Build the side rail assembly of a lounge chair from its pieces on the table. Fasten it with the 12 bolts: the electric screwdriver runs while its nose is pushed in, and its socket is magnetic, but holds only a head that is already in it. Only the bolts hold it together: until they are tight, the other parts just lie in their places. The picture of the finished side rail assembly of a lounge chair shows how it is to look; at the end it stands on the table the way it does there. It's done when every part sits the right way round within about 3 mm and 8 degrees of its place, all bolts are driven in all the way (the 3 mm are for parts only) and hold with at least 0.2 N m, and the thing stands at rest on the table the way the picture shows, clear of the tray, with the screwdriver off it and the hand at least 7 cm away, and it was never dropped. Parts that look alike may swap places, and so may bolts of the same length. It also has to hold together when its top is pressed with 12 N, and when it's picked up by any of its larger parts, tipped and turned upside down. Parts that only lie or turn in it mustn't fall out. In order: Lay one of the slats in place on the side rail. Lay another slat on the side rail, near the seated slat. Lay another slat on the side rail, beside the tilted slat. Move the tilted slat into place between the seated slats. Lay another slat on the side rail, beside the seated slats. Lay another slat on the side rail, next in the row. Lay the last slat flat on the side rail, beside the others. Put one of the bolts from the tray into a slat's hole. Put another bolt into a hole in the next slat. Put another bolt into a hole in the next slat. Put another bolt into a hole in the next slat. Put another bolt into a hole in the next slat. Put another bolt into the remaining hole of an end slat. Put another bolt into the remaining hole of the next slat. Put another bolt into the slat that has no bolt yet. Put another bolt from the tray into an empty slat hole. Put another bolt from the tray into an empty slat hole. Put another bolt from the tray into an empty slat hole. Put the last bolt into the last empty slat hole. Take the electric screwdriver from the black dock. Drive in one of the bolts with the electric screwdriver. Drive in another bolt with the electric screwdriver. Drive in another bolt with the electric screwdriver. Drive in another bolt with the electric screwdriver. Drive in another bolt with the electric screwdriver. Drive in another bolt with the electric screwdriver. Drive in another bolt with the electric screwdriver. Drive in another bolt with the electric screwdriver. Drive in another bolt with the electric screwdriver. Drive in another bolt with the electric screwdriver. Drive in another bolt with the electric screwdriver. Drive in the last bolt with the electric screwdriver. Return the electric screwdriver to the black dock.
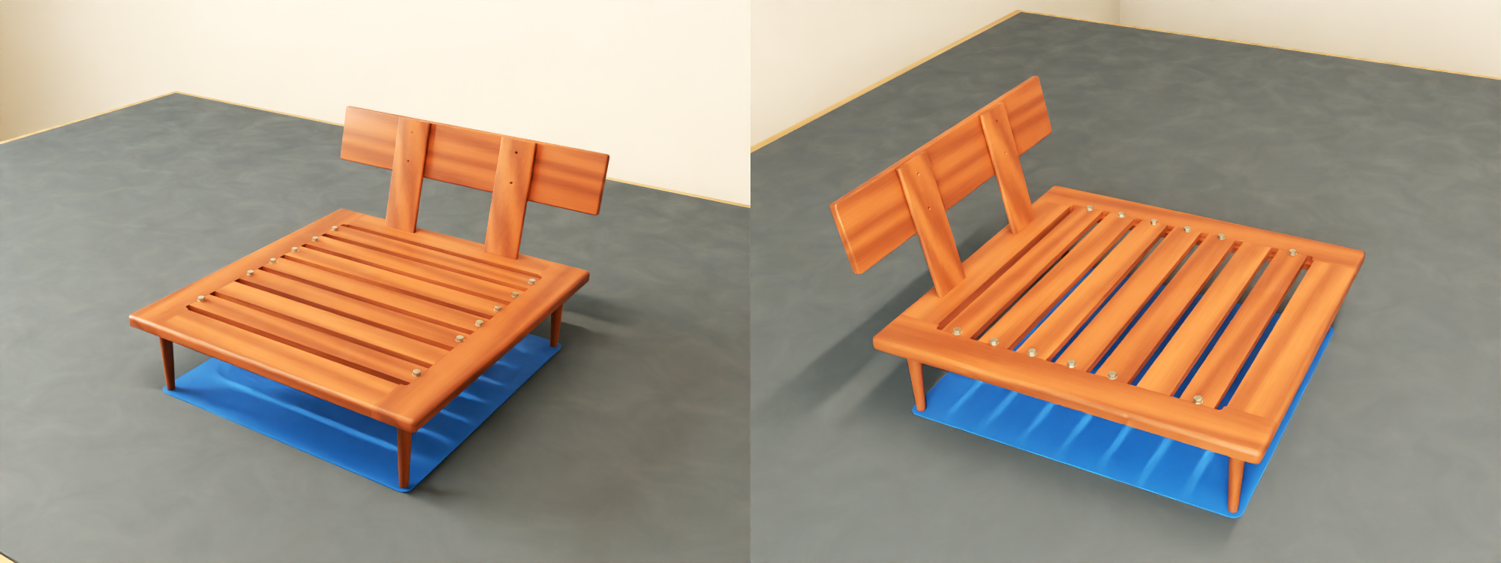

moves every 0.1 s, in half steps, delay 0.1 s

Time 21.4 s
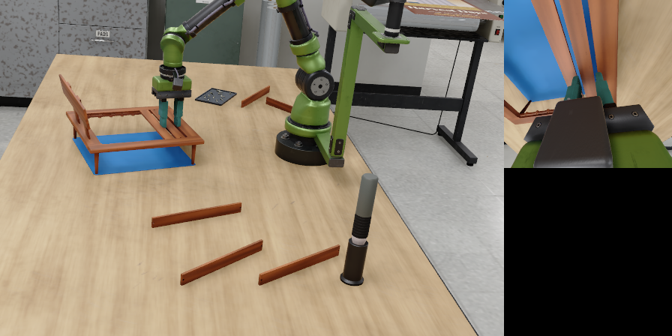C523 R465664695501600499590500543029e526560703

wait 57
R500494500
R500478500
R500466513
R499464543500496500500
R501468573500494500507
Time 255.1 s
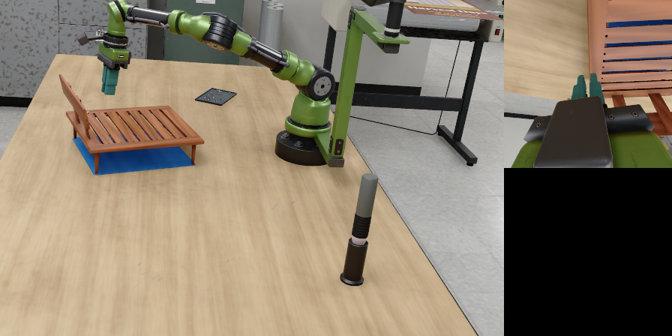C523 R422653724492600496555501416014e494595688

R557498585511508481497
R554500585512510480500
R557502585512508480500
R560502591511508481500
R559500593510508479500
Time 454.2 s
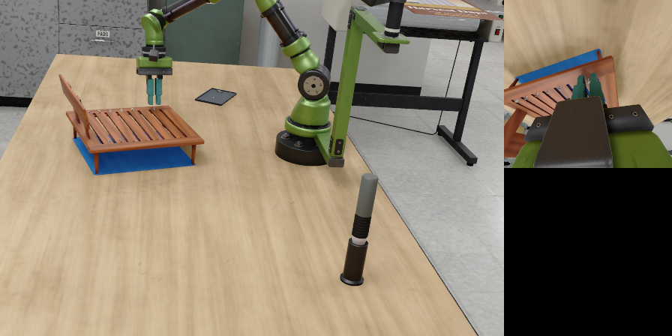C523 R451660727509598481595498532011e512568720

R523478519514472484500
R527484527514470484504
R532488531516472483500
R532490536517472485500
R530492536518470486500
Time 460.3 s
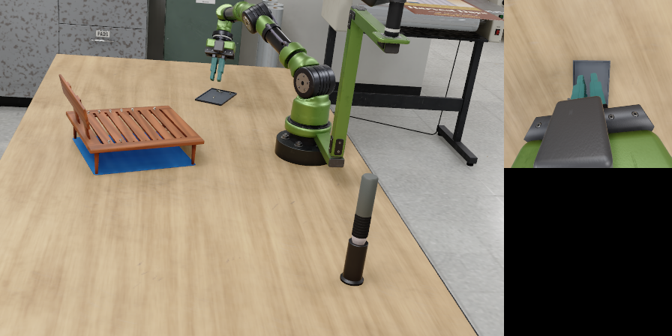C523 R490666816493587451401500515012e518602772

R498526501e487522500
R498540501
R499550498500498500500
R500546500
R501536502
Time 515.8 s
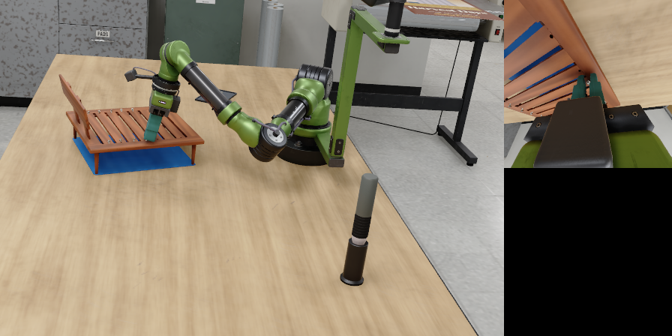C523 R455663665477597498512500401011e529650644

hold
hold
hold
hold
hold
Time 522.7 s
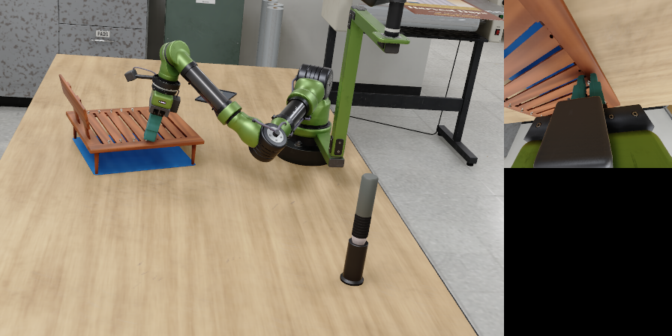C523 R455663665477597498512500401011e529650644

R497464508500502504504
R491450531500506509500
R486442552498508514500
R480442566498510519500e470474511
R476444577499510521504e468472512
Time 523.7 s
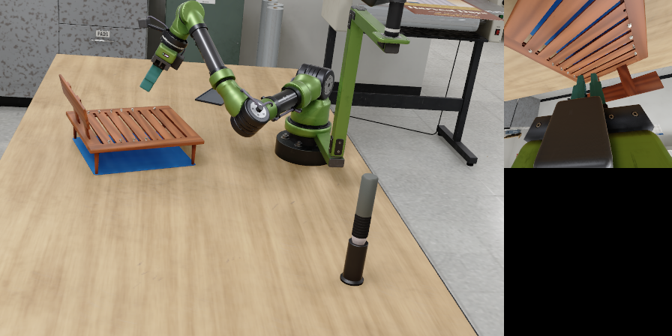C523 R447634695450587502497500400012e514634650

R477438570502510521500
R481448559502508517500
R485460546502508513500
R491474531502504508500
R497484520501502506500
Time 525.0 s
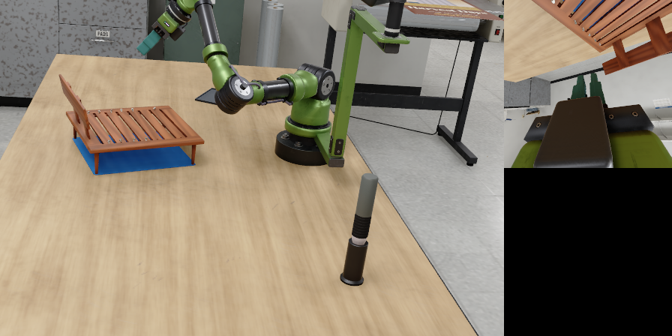C523 R442619712436577508488501401012e506626656

R494496505496504505500
R490494512492508506500
R484492517491512509500e496490505
R480488522488514513500
R477484530485516514500
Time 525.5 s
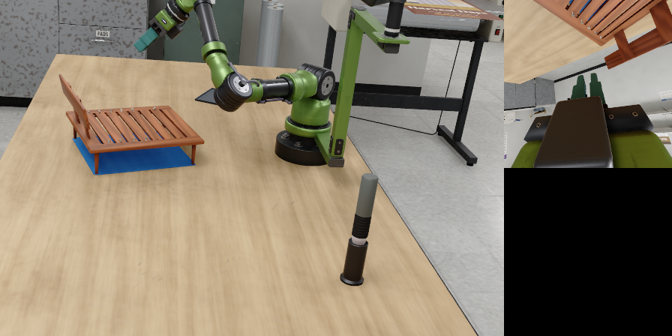C523 R438617716432573508480492402012e505624658

R474482538480520519500e488484513
R471480544480524522500
R470476551477528525500e489482514
R472472559475530526500
R475470569472532528500e488478520
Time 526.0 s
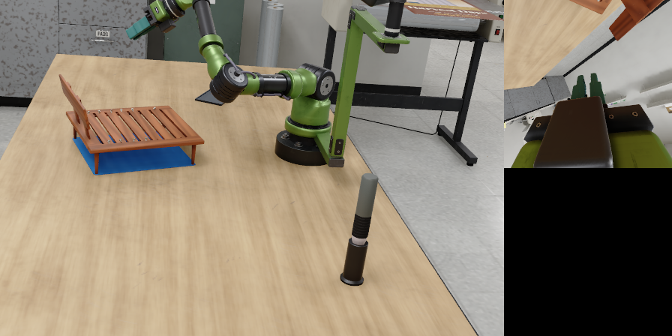C523 R430611729420559511463467413012e501619662

R476468580472536532500e487476522
R480468589470538533500e487476522
R486466597469542536500e487476527
R494466606468544539500e487474527
R505468616466546540500e487472531
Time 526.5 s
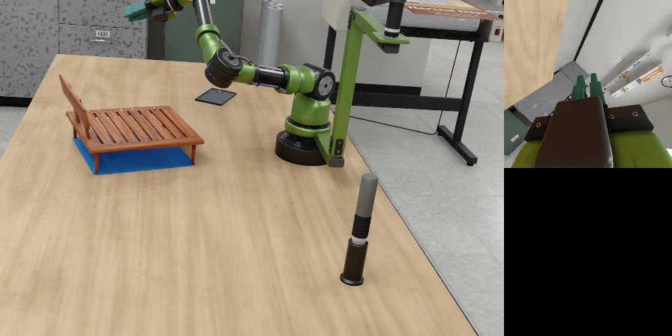C523 R426602754412537528453431445012e497612669

R516472624465550542500e488472533
R530476629466552544500e490472532
R543480633467554546500e490470534
R557486635465556547500e492468538
R569494631466558549500e493468539
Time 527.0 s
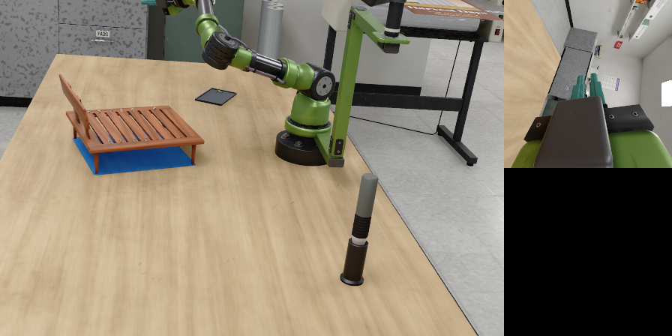C523 R435596789423516561473404492012e494603679

R583500628469558549500
R594508623469560549500e495468543
R605512617471562553500e499462547
R611518612474562558500
R617526606474564563500
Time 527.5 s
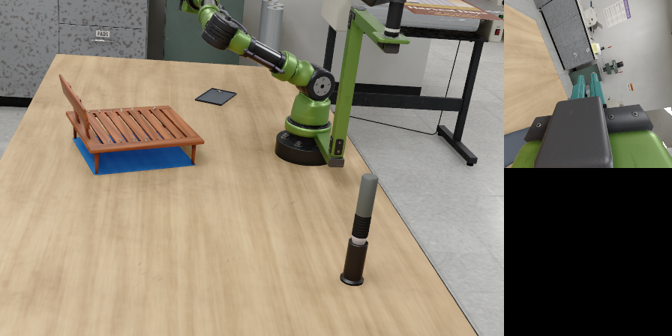C523 R460598822461508592527406520012e493595692

R618538595473564566500
R609554577473564566500
R587572557472560559500
R559584533471552553500
R531590511470546547500
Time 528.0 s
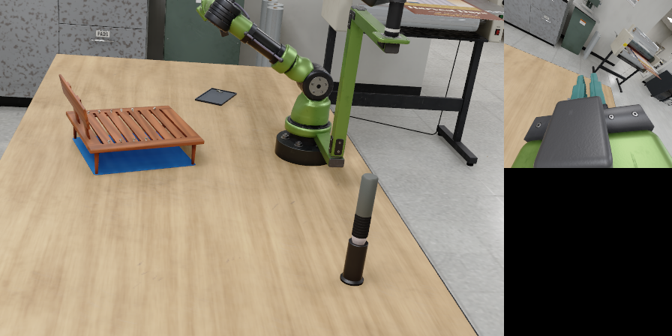C523 R486614841507525597582443508012e495587710

R508590494469542540500e516478548
R494582480472540537500e518478545
R489568470474540533500e518480540
R485556463476538532500e519482537
R483546457478538531500e520482535
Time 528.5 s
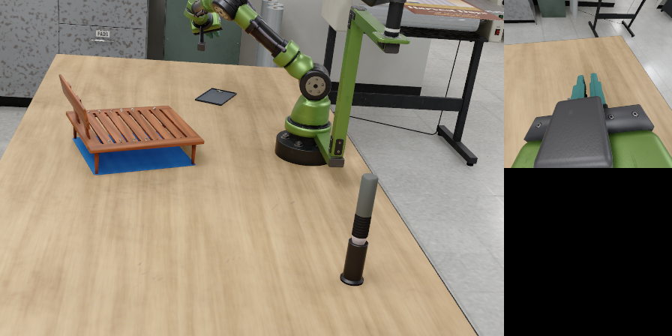C523 R485635835528554580595474484012e499582721

R481536454479538529500e519484533
R479526450480536526500e520484530
R478516448481534525500e520486526
R479508450483532524500e518486522
R479502450484530522500e517488520
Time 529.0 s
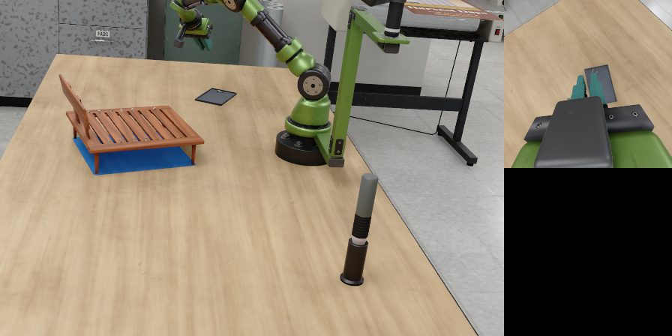C523 R479641822534574558589493456012e504578729

R480496452485530519500e517490520
R479492455486526516500e516490519
R482488460488524515500
R485488463488522513500e513492512
R487488466490518512500
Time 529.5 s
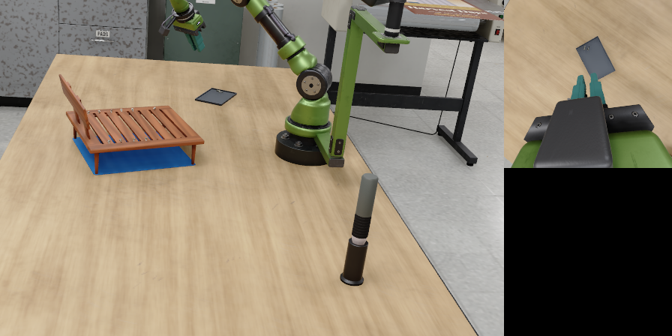C523 R474639810534585539577499436012e508575733

R487486471492516511500e512492510
R490490476493512508500
R494492483496510505500
R494494488496508502500e503498505
R495496491496504502500
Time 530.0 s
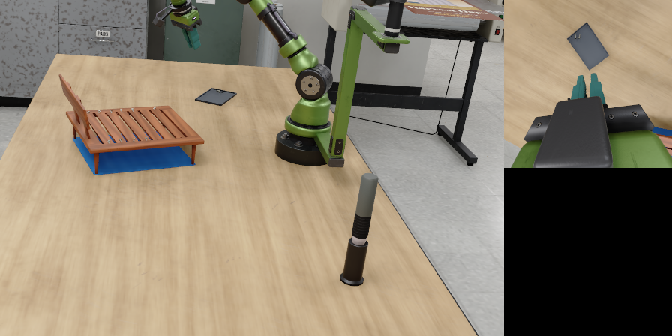C523 R471636804532589531569500428012e510574734

hold
hold
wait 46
R505496504502502499500
R509490509506504499500
R518502522510508497500
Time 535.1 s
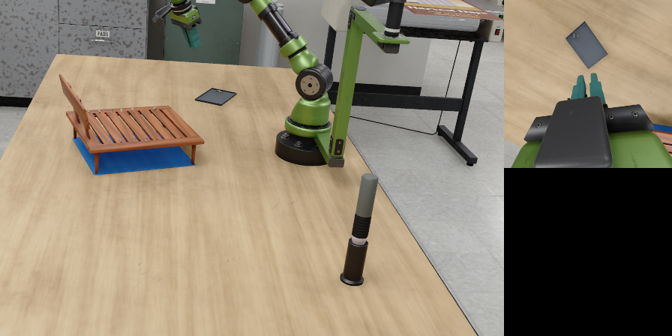C523 R472635804533589531568501426012e510573734

R529522539513512495500
R538542552519516493500
R541556558523518488500
R543560561524520486500
R547560561524520486500
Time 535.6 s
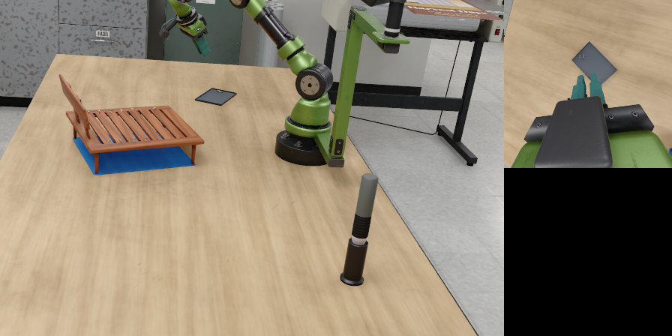C523 R482646818545579540556510418012e505580738

R550558562523520484500
R550556562522518482500
R543550554519516484500
R534542545513512486500
R522532529508508489500
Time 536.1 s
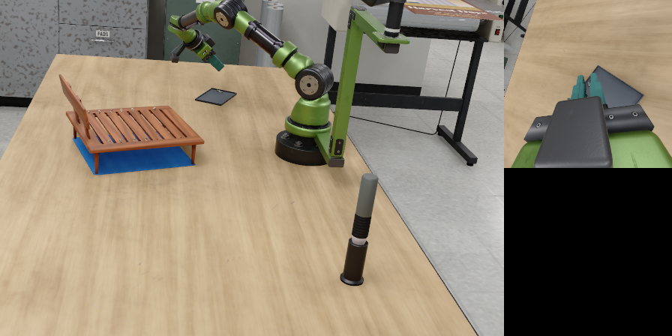C523 R494660833563563545544517412012e498597747

R512524514505506493500
R503514505
hold
hold
hold
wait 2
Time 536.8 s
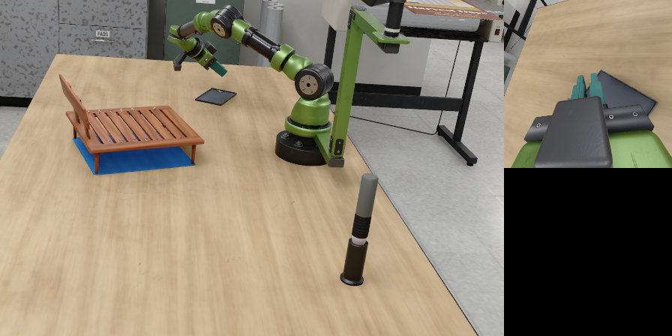C523 R496664835566560544543518411012e497602749

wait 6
R500504500500500500503
R502516499
R502530499
R500546500500502500495
R499554498
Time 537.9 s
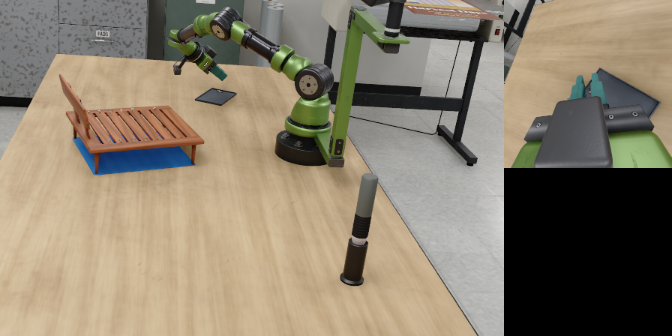C523 R496670835567560544542518411015e496605749

R499548498500502500500
R500534500500502500505
R500522500
R500516500
R500508500
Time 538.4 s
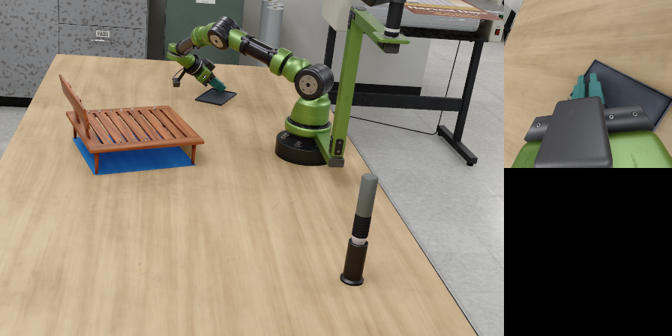C523 R496679835567560543541518411010e495611751

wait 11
R500500500500500500503
R500500500500500500503
R500500500500500500503
R500500500500500500503
R500500500500500500495
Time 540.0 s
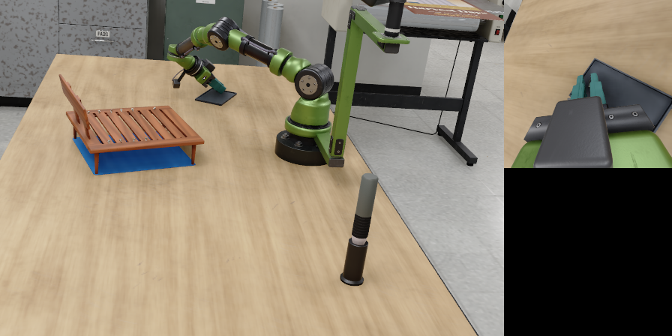C523 R496679835567560543541518411013e495611751

hold
hold
hold
hold
R500500500500500500497
hold
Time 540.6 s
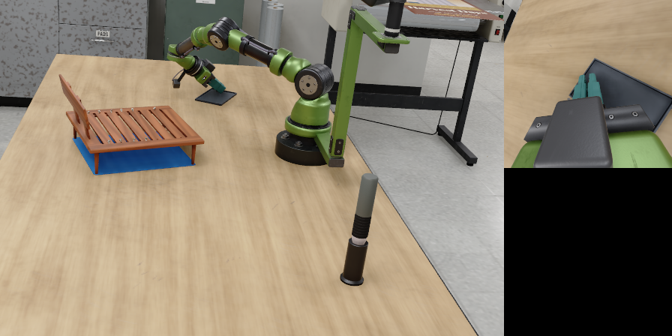C523 R496679835567560543541518411006e495611751

hold
R501500497
R504502494
R506502490
R505500488
R504500491
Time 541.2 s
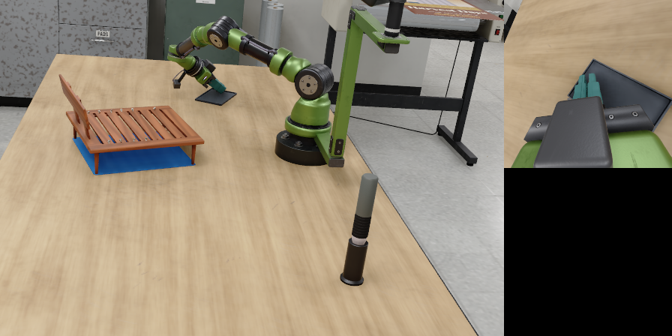C523 R497679834567560543541518411006e494609749

hold
hold
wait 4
R500500500500500500506
hold
hold
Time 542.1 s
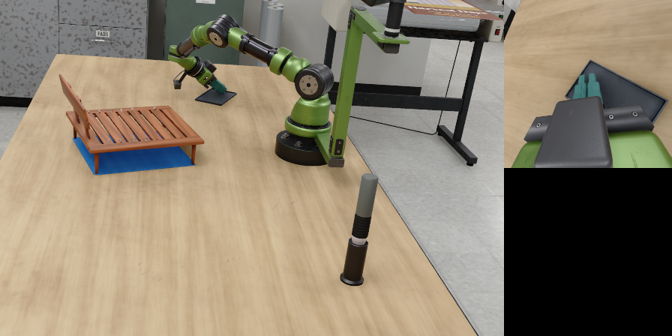C523 R497679833567560543541518411012e494609749

hold
hold
R500498500499496498500
R498498501496494497500
R498500501489496497500
R499502503484498495500
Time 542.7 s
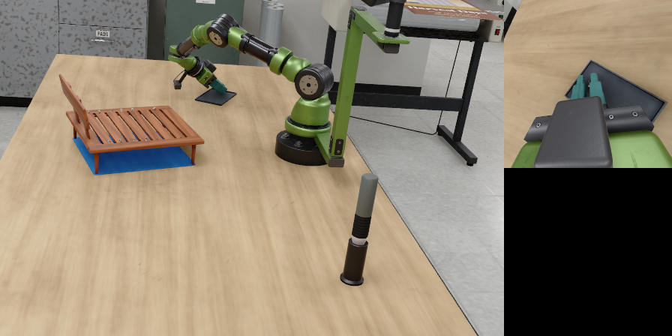C523 R497679833567561543544514411012e495609749

R499502503483498493500
R501504502485498492500
R500504500490500494500
R500502500494500496500
R500502500496500497500
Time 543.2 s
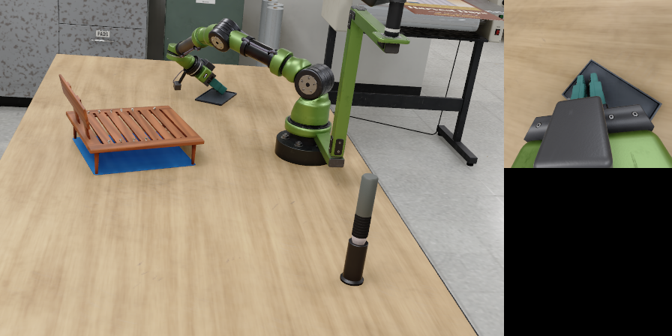C523 R497680833570561536545501411012e496613753

hold
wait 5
R500500500500500500488
hold
hold
hold
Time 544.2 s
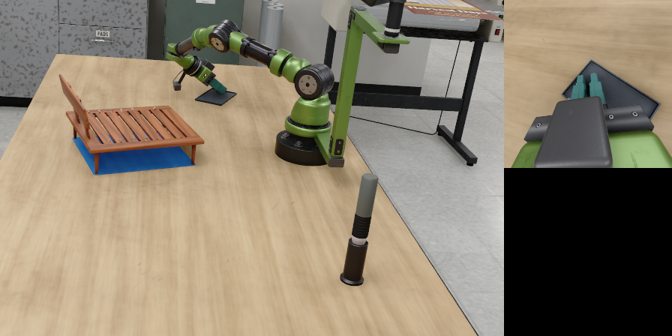C523 R497680833571561536545500411006e496613754

hold
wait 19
R500494500
R499478498499500503500
R496462488498500505500
R493450465496500509500
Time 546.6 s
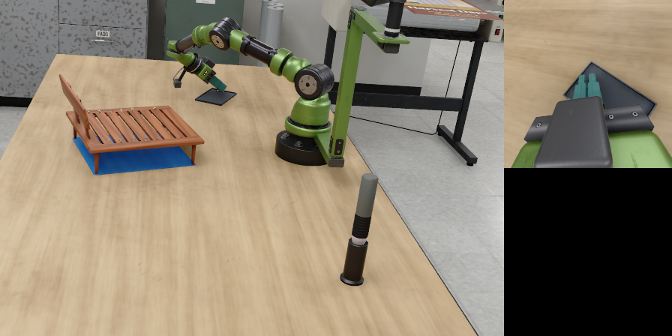C523 R496675832569563536545501411006e496609752

R491448442493500513500e511416461
R483454419492502515500
R480460404492502515500
R481464397490500516500
R482466395490500516500
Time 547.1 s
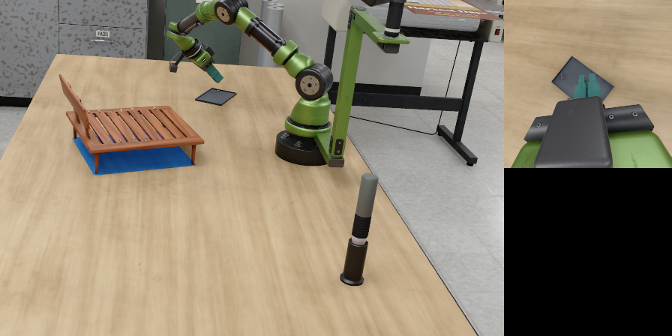C523 R492663811559574531546501411006e500586737

R479470394490502516500
R478474395489502517500
R478478395489502519500
R478482395489500519500e548448462
R475484394489500519500
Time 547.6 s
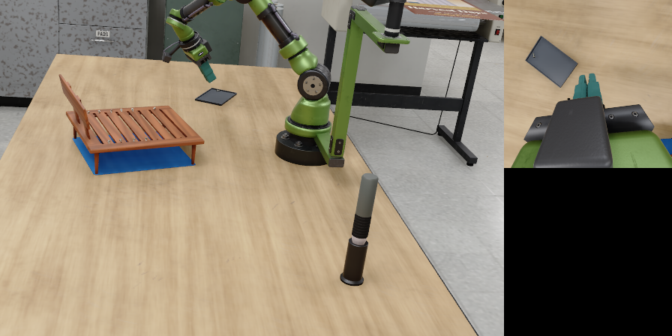C523 R486656782545586524545501411006e512569723

R473486395489502519500
R476490396489502519500
R479490396489500519500
R480488396489500519500
R482486395489500519500
